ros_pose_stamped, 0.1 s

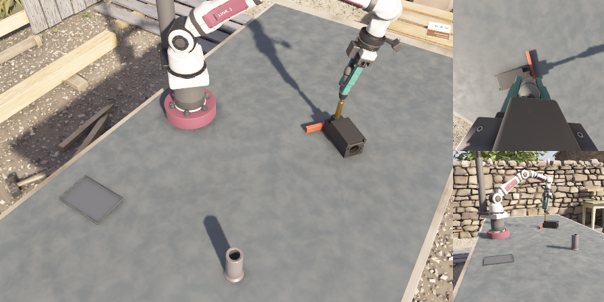R 438 -172 179, -22 5 -97, 20 98 0, 30. Camera -66 -1007 880, 13 67 -73, 98 -18 0
pose: {position: {x: 0.4376, y: -0.1716, z: 0.1791}, orientation: {x: -0.102, y: -0.988, z: -0.011, w: 0.113}}
gripper: {position: 0.0301}

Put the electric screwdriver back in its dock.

pose: {position: {x: 0.4379, y: -0.1705, z: 0.1809}, orientation: {x: -0.101, y: -0.988, z: -0.015, w: 0.113}}
gripper: {position: 0.0003}
